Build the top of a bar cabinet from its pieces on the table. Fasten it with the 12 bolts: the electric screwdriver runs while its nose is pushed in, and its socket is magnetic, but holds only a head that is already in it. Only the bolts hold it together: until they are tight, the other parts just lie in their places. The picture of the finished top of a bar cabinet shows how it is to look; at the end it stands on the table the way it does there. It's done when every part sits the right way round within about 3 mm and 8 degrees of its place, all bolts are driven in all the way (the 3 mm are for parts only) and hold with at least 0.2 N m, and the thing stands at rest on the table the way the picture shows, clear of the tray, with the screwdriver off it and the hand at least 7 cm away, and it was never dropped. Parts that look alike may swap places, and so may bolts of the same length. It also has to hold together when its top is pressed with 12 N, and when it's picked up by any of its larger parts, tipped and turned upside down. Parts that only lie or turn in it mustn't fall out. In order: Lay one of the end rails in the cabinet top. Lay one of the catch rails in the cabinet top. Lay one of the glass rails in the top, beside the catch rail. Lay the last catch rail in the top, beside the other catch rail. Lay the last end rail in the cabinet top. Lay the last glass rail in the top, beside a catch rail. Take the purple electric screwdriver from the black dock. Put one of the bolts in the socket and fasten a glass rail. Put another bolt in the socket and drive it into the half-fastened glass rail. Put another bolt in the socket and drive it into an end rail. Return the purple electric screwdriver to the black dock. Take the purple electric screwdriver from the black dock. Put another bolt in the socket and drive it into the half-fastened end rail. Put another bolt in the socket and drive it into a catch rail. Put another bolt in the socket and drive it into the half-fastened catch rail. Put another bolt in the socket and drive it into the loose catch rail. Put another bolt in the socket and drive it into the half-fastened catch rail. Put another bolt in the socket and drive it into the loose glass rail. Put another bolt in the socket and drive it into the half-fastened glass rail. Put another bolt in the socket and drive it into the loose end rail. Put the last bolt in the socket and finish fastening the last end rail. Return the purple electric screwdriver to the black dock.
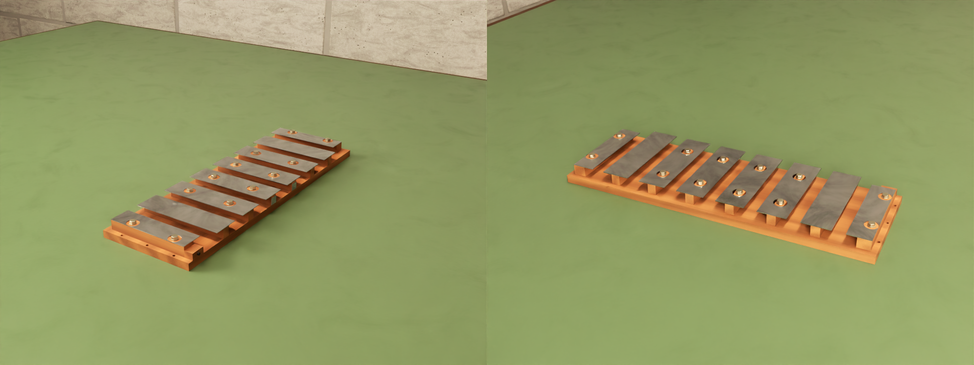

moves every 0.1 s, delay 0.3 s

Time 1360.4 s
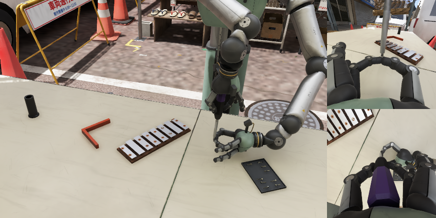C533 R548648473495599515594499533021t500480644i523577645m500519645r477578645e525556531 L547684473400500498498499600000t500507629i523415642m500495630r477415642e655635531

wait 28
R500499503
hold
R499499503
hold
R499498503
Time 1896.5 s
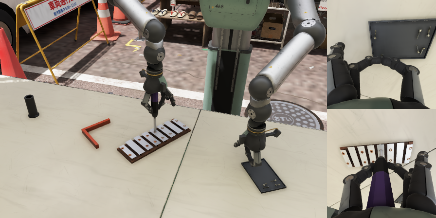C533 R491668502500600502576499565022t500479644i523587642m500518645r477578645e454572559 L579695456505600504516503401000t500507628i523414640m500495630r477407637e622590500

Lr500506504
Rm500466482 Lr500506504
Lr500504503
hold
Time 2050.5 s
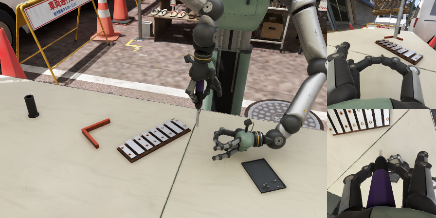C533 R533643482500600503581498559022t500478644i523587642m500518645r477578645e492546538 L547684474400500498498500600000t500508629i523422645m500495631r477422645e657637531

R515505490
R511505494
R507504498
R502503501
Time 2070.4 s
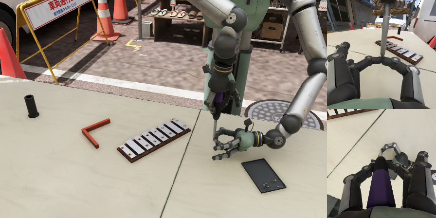C533 R547648474500600504581498559022t500478644i523587642m500518645r477578645e509552532 L547684474400500498498500600000t500508629i523422645m500495631r477422645e657637531

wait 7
R500497502
R500496502
R500496502500499500500
R499496502501498500500
R499497502500496499500
R499498501500495499500
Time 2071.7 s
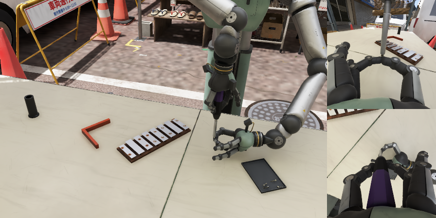C533 R547648474500600504581498559022t500478644i523587642m500518645r477578645e509552532 L547684474400500498498500600000t500508629i523422645m500495631r477422645e657637531

R499499502500496500500
R499498502
R499498502
hold
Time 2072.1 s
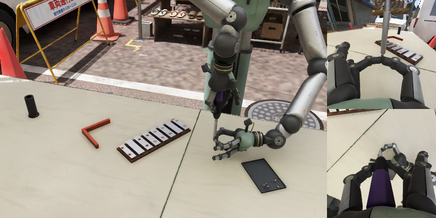C533 R547647474500600505577497564022t500478644i523587642m500518645r477578645e510552533 L547684474400500498498500600000t500508629i523422645m500495631r477422645e657637531

hold
hold
hold
hold
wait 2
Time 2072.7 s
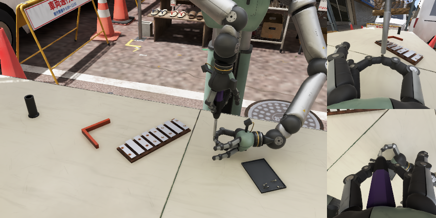C533 R547647474500600505577497564022t500478644i523587642m500518645r477578645e510552533 L547684474400500498498500600000t500508629i523422645m500495631r477422645e657637531

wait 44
R500500502
R500501502
R499502501
R499502501
hold
hold
hold
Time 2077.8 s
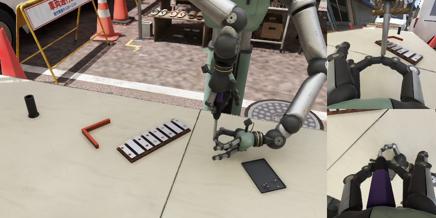C533 R547649474500600505577497564022t500478644i523587642m500518645r477578645e510553532 L547684474400500498498500600000t500508629i523422645m500495631r477422645e657637531

hold
hold
Lt500497499
hold
hold
Lm500506495
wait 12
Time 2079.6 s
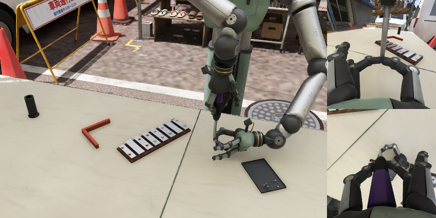C533 R547649474500600505577497564022t500478644i523587642m500518645r477578645e510553532 L547683474400500498498500600000t500508629i523422645m500495631r477422645e658637531

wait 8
R500499502
hold
hold
R499497502
R499496502
hold
Lt500497498
hold
hold
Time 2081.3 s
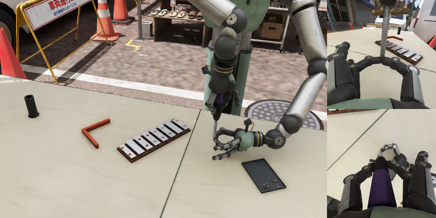C533 R547649474500600505577497564022t500478644i523587642m500518645r477578645e510553532 L547683474400500498498500600000t500508629i523422645m500495631r477422645e657637531

hold
hold
hold
hold
hold
hold
hold
hold
Lm500507496
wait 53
Lm500506496
Lt500498499m500505497
Lt500499500m500502499
Lt500501500m500499500
hold
Lt500501500m500499500
Lt500502500m500498500
Lt500503500m500497500
Lt500504500m500496500
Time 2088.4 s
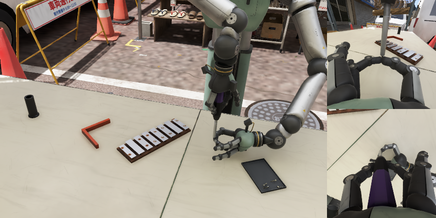C533 R547649474500600504577497564022t500478644i523587642m500518645r477578645e510552532 L547684474400500498498500600000t500509629i523422645m500494631r477422645e657637531

Lt500503500i500497499r500497499
Lt500501500i500487493r500487493
Li500486492r500484491
Li500487492r500485490
R499498502 L500499501i500487491r500488491
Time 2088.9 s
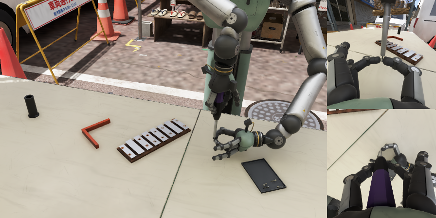C533 R547649474500600505577497564022t500478644i523587642m500518645r477578645e510552532 L547684474400500498498500600005t500512629i523421645m500490631r477421645e657637531

R496496502 L503499501i500490492r500491493
R492494502 L507499502499500500500r500494495
R483494504 L511498501493500498500i500497497
R475495506e483494505 L514496499486500495500i500498498
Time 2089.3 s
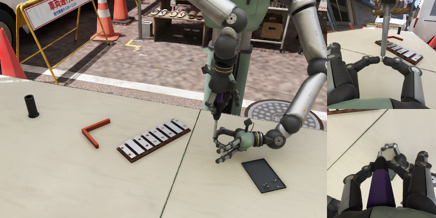C533 R547649474500600505577497564022t500478644i523587642m500518645r477578645e509552532 L547684474400500498498500600005t500512629i523402634m500489631r477402633e658637531

R467496509 L516497495476501492500r500499499
R462497513 L515499491466503490500
R458502517 L514500489459505487500
R455505519 L512500489455508485500
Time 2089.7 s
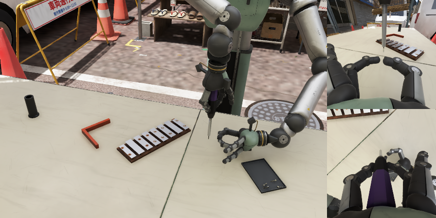C533 R539647475500600504577497564022t500478644i523587642m500518645r477578645e501549535 L552683473400505498498515599005t500512629i523398629m500489631r477398629e665633530

R453505521500499500500e464497516 L512499488452511485500e507467478
R453504520 L512499488453513485500
R454504520 L511500488455516484500
R452505521 L511500488455518484500
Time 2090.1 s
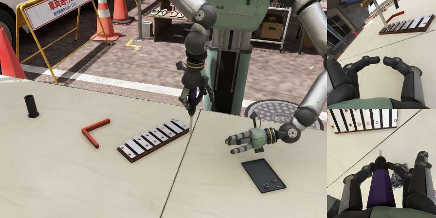C533 R520649482500600504577497564022t500478644i523587642m500517645r477578645e484548541 L559684468403524498516570570005t500512629i523398629m500489631r477398629e670621523

R454505520 L510498487456521484500
R457506520501499500500 L511498488458524484500
R465508517e478510515 L510498488459526484500
R471510514 L510500488460528483500
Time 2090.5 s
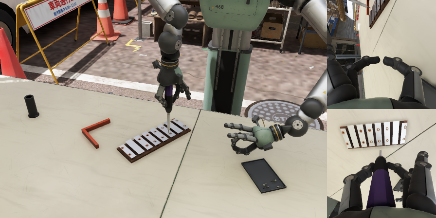C533 R499651490500600504576497565022t500478644i523587642m500517645r477578645e469548550 L564685462411546497546589504005t500512629i523398629m500489631r477398629e671608515

R481511510 L510499488463530483500
R490509506 L511498488465532484500
R497506504 L512498488466535484500e477468484
R500504502 L512498488468536483500
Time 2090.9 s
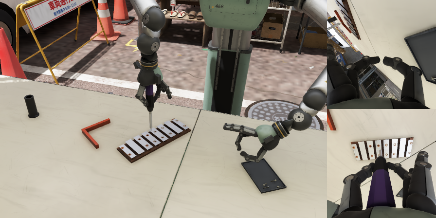C533 R484656496501600505576496565022t500478644i523587642m500517645r477578645e460552556 L569685456424565496552556435005t500512629i523398629m500489631r477398629e667595508

R500502502499500501500 L511497488470538483500
R500500502 L510498488472540483500e470478489
L510498487475541483500e471488492
R501498501 L510499488478542482500e471494494
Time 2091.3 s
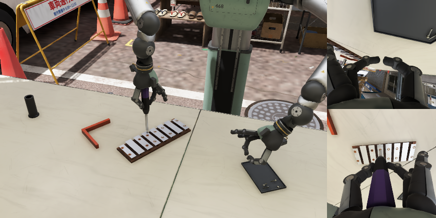C533 R482659497500600505576496565022t500478644i523587642m500517645r477578645e459553557 L574685451441581496513504401005t500512629i523398629m500489631r477398629e658581502

Re503502498 L510500488480543482500e469497495
L511500488482544482500e467500496
L511498487485546483500e464501497
L511502489488546483500e462506498
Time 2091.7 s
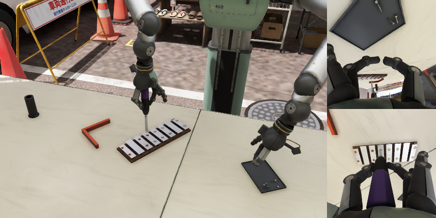C533 R482660497500600504575497566022t500478644i523587642m500517645r477578645e459554557 L579685445459591495457476413005t500512629i523398629m500489631r477398629e650577499

L510503488491545483500e459511500
L509503488493543483500e457515503
L508505491496536486500
L506506495498527490500
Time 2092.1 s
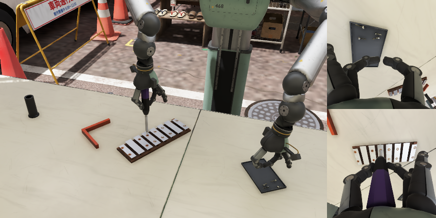C533 R482660497500600504576497565022t500478644i523587642m500517645r477578645e460553556 L584686439481598494407480468005t500512629i523398629m500489631r477398629e637577498

L504507498499517493500e475514505
L502506500499508497500
L501504502
hold
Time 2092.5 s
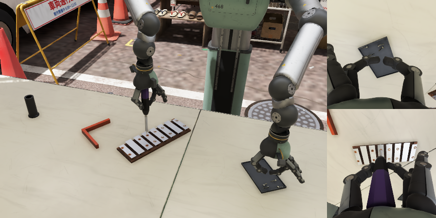C533 R482660497500600504576497565022t500478644i523587642m500517645r477578645e460553557 L588688435498600494403500522005t500512629i523398629m500489631r477398629e622581499

hold
hold
hold
hold
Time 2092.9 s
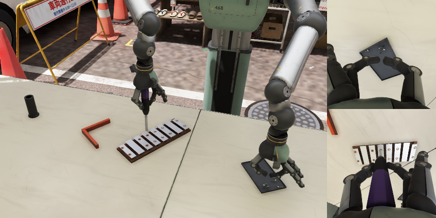C533 R482660497500600504576497565022t500478644i523587642m500517645r477578645e459554557 L588690434500600493404502529005t500512629i523398629m500489631r477398629e620583499

hold
L502499502
hold
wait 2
L501499502500500499500
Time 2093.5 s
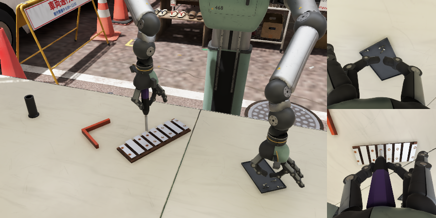C533 R482660497500600504576497566022t500478644i523587642m500517645r477578645e459554557 L588691434500600493404502529005t500512629i523398629m500489631r477398629e620583499

hold
L501499502500500500500
hold
hold
hold
